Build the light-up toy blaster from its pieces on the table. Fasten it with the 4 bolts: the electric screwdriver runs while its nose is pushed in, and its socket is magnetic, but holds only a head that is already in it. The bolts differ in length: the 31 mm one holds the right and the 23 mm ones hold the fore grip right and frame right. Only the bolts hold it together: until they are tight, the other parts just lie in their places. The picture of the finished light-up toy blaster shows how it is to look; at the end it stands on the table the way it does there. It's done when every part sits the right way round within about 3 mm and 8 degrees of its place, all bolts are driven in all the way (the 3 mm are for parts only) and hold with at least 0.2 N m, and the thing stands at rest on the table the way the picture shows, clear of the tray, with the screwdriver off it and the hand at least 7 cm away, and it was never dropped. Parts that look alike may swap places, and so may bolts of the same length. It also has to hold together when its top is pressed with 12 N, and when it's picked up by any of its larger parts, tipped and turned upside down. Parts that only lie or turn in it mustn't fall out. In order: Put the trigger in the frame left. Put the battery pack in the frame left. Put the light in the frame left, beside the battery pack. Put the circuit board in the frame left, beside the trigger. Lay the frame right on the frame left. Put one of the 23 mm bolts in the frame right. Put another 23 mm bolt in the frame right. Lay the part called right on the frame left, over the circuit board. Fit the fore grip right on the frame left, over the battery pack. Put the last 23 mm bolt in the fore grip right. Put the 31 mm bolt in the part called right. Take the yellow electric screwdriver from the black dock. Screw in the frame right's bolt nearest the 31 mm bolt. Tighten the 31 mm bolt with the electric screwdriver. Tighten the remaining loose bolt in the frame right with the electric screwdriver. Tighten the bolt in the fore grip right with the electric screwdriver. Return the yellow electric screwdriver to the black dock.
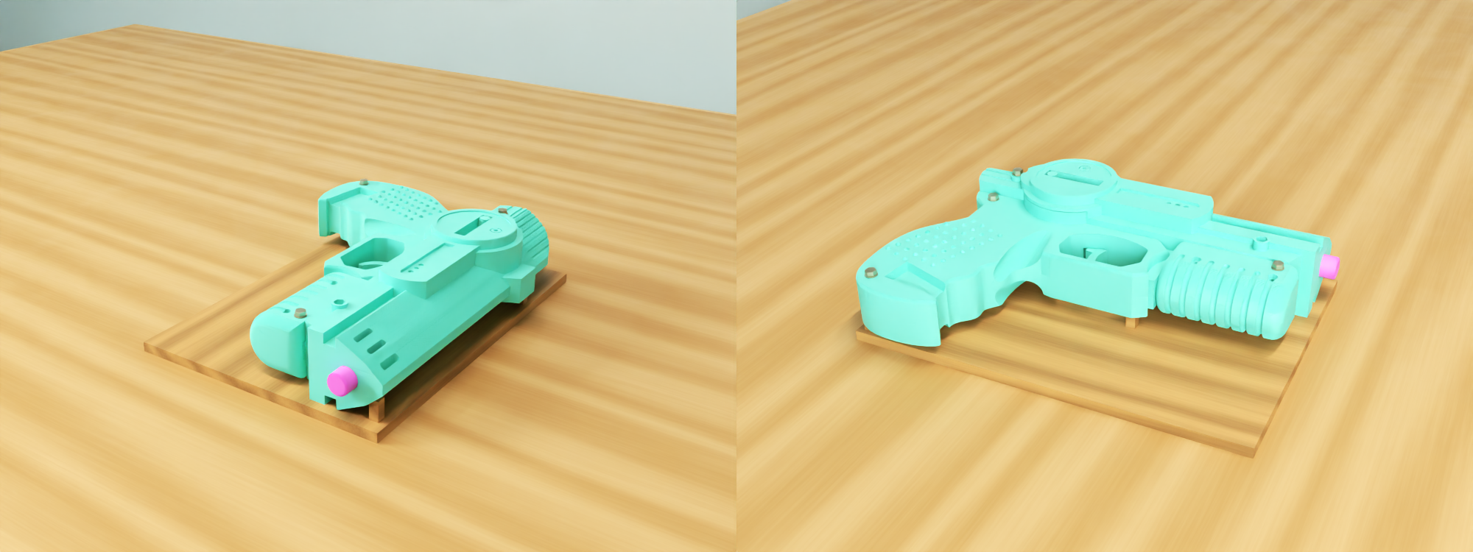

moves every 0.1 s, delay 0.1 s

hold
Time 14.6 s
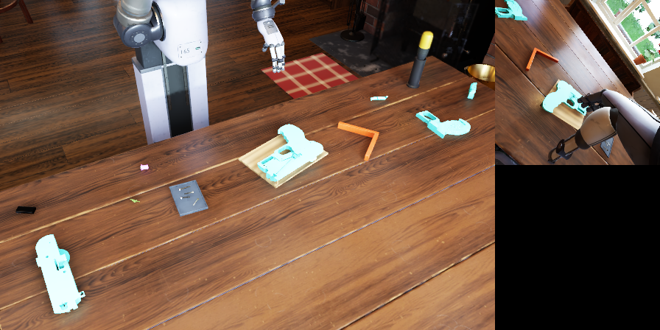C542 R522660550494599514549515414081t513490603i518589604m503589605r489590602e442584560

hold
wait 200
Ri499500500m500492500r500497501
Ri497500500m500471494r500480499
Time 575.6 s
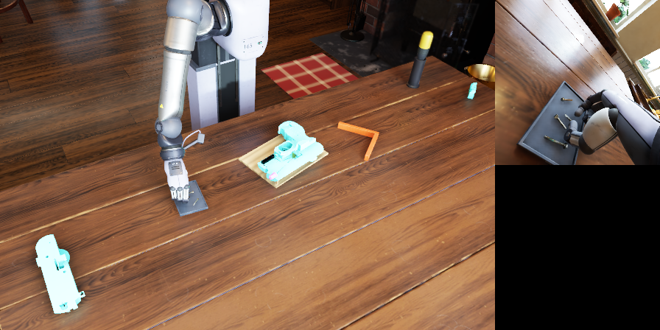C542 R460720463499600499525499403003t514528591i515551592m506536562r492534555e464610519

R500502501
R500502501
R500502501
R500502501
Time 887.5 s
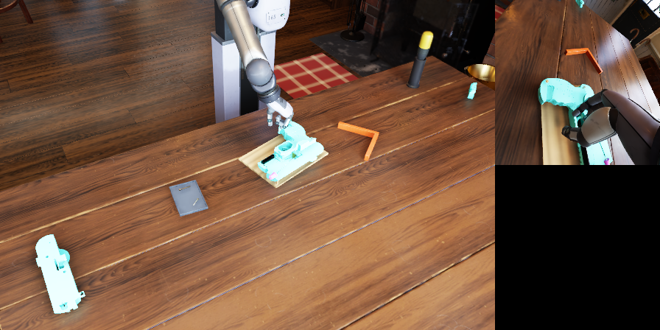C542 R524698520479597514596523486013t513522604i513557605m505537561r492534556e486610570

R484497495504521505500
R485497494504521505500e509495502
R484496493505522505500
R484497493505522504500
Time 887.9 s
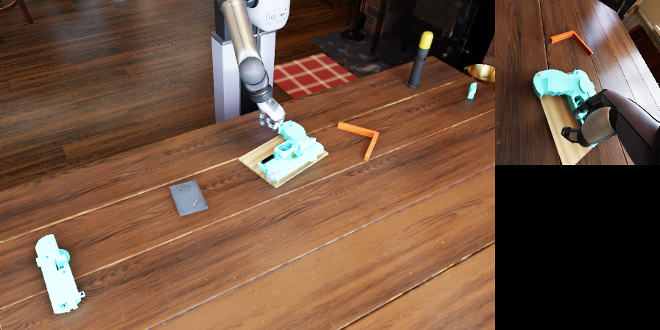C542 R518698518479595524588530462014t512521604i513558605m505537562r492534556e487607572

R483498494505522504500
R483499494505522503500
R483498494505522503500
R483498495506522503500
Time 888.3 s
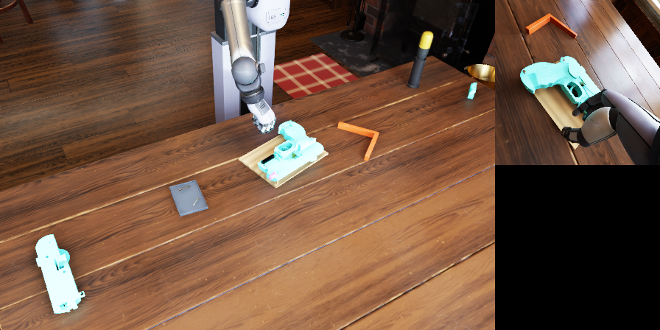C542 R512697515483592536573536442014t512521604i513558605m505537562r492534556e489607572

R483497495506521502500
R483498496506521502500
R483497495506522501500
R483497495506522501500
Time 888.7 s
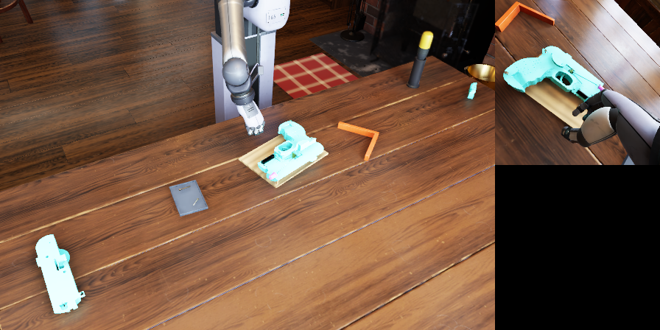C542 R507696513492588546554543428014t512521604i513558605m505537562r492534556e490608571

R482497495506522501500
R482498495506522500500
R482499495507522500500
R482499496507522499500
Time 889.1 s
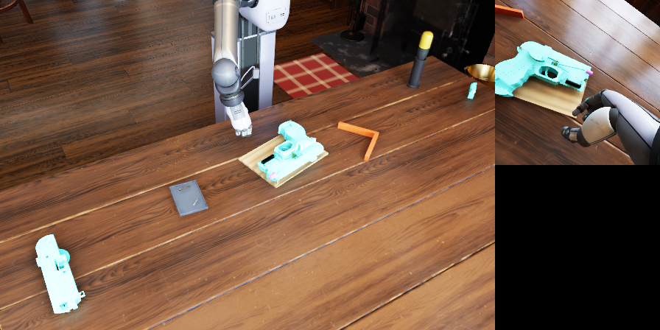C542 R501696511505584554533549419014t512521604i513558605m505537562r492534556e489609570

R482498496506521499500
R482498496506521498500
R482498495505522498500
R481498495506522497500
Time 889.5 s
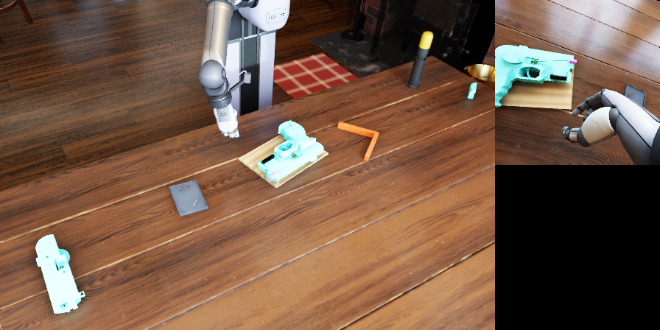C542 R495695510522579557512556418014t512521604i513558605m505537562r492534556e487612569

R482497495505522497500
R482498496505522497500
R482498496505522496500
R482498497505522496500
